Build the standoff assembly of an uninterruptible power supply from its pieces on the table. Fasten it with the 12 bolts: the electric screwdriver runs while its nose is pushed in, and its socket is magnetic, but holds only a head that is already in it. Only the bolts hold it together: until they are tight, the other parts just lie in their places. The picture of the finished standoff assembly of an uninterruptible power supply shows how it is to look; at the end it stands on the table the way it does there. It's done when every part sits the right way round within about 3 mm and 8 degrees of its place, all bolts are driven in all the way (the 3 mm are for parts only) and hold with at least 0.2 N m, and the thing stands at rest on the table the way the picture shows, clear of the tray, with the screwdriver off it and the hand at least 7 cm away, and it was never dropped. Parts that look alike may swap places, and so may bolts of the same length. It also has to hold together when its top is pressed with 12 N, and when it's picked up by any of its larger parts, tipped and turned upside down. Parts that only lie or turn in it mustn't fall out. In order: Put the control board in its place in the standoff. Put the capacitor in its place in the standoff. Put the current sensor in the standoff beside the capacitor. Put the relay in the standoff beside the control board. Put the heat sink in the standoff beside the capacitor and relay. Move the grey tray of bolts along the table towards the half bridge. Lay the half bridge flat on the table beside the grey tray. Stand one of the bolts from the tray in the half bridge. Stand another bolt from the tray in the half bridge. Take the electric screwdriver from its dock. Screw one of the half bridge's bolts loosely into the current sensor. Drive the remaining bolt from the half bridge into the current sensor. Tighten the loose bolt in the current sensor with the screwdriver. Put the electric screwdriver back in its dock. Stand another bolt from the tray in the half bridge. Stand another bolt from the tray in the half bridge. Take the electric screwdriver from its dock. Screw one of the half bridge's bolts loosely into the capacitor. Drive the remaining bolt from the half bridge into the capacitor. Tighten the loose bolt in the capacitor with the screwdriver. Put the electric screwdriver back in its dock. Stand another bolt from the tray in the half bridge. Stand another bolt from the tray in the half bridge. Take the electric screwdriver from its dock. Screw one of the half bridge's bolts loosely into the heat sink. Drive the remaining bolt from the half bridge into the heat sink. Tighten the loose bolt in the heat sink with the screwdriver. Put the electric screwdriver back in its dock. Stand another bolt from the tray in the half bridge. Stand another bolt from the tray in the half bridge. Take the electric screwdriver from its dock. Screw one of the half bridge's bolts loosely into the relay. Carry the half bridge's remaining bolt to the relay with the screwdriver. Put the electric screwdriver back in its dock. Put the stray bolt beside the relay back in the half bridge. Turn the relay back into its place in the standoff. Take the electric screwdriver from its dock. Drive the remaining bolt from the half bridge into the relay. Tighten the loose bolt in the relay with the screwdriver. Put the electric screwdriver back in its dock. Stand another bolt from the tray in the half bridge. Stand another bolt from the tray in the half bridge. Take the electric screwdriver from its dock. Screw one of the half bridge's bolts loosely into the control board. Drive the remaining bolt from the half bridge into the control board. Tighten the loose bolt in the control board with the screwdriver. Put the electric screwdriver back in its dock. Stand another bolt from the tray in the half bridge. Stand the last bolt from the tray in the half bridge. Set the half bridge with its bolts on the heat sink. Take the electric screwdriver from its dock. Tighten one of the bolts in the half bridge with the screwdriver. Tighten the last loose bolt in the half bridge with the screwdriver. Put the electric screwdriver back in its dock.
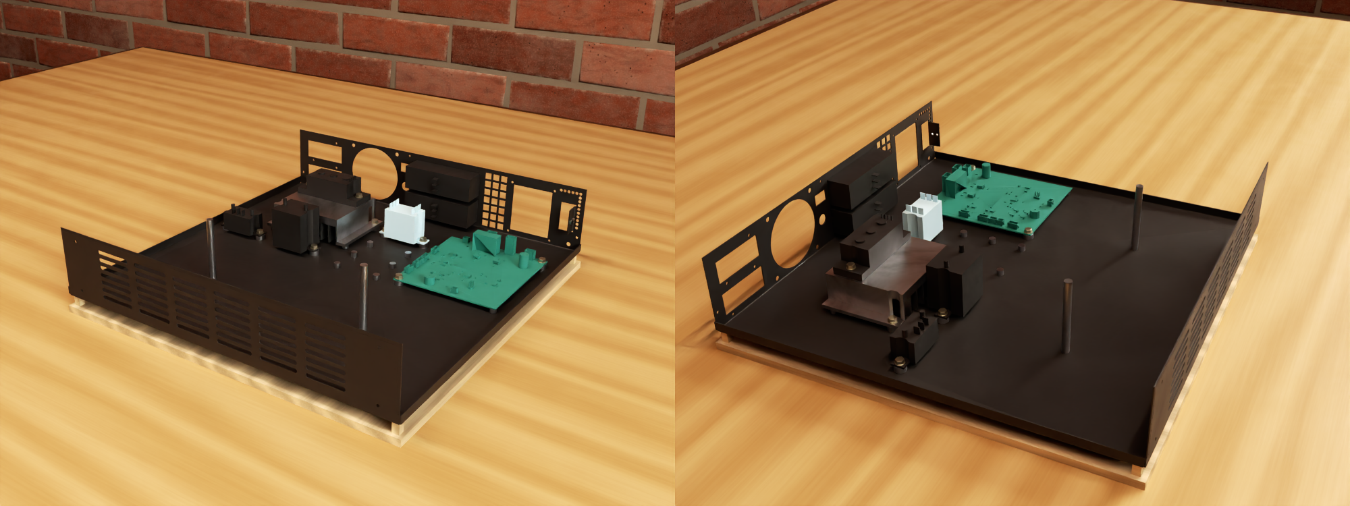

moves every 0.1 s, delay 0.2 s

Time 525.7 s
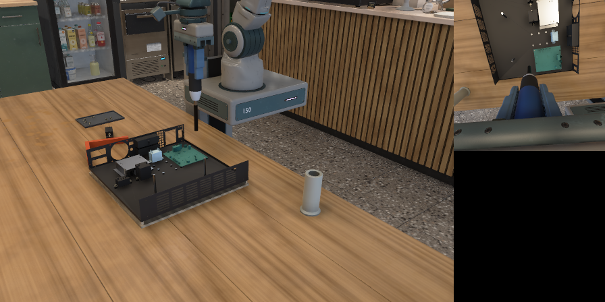C525 R481568499500600499445501584033e537477559

R455500533501510500500
R455501532500510501500
R455502531500510500500
R455502531500510500500
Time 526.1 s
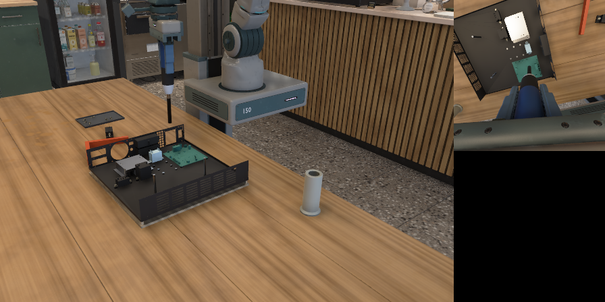C525 R460568515499600499459500591033e529476558

R455504532500510500500
R456506533500510501500e473507484
R456509533500510501500
R456513532500509500500
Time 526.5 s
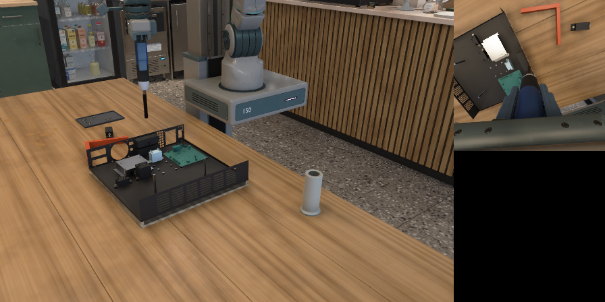C525 R444569526499600499471501596033e519477554

R455515533500509500500
R457516532500509500500
R461516529500509501500
R468518524501508501500e467518487
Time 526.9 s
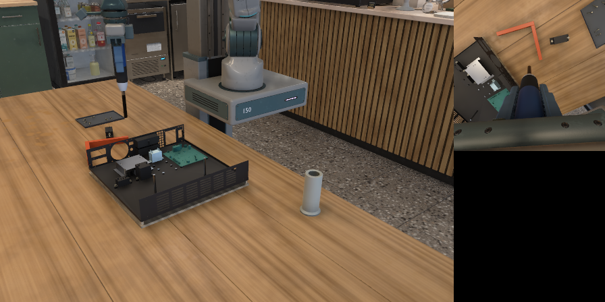C525 R424575541500600499486501599033e504481547

R475518518501506501500
R486520510500503500500
R494518505
R499514502
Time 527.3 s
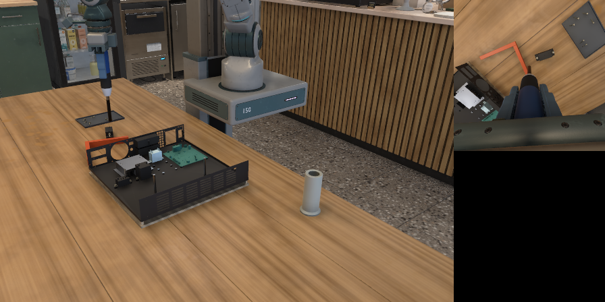C525 R410582552499600500497500600033e490488542

R500508499
R500504499
hold
hold
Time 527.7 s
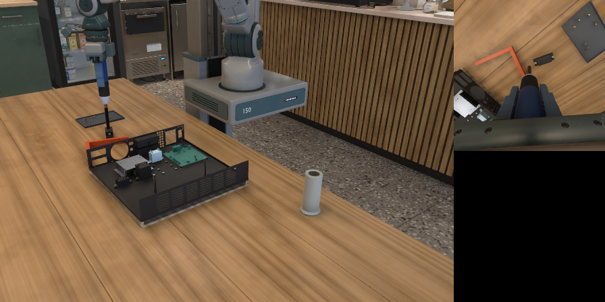C525 R408589553499600500498500600033e486490541

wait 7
R501499501
R501500503
R502501507
R502503512
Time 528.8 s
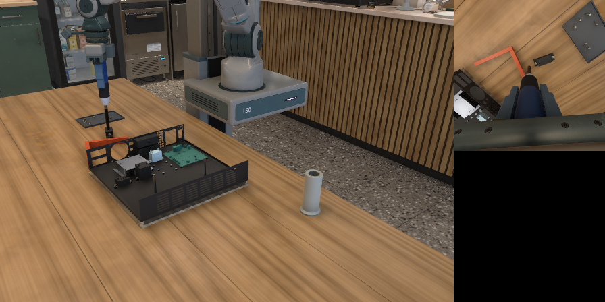C525 R408589553499600500498500600033e486491541

R503505514
R502506511
R502507506
R501507503
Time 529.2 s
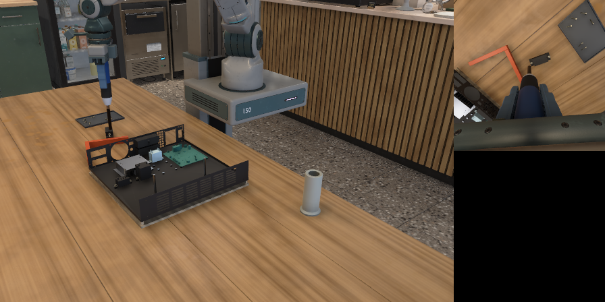C525 R409591556499600500498500600033e485490542

R500506501
R500505500
R499504500
R498502500
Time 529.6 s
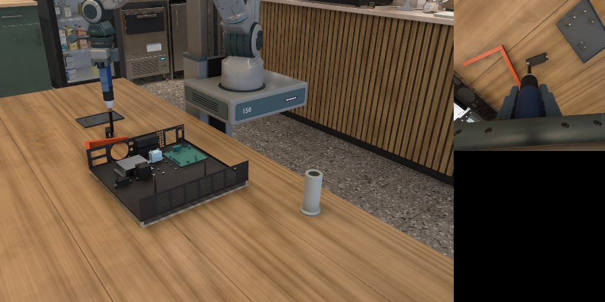C525 R409594558499600500498500600033e484491542

R497499499
R497499499
R497498499
R498496500
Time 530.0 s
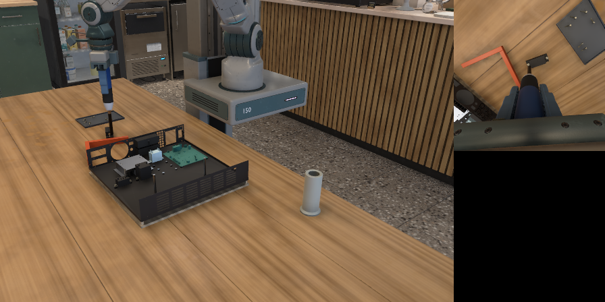C525 R408595558499600500498500600033e483491542

R498495500
R497496500
R496499499
R497502499
